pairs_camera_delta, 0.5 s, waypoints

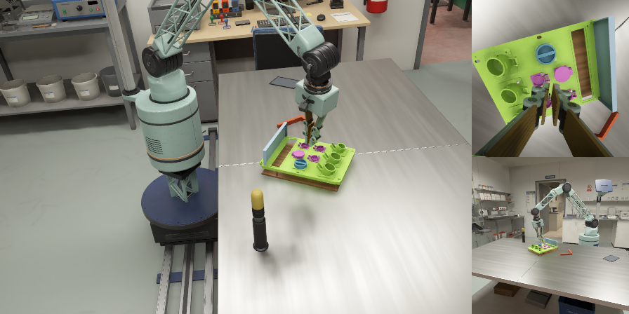R 272 -66 1495, 5 67 74, -65 -54 53, 6. Base. Camera 1708, -9 -82 -57

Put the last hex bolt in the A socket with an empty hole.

position x=-2 y=+78 z=-92 rotation rx=+6.9 ry=+6.2 rz=+2.7 grip=-1 | base forward=+0 left=+0 turn_left=+0.0
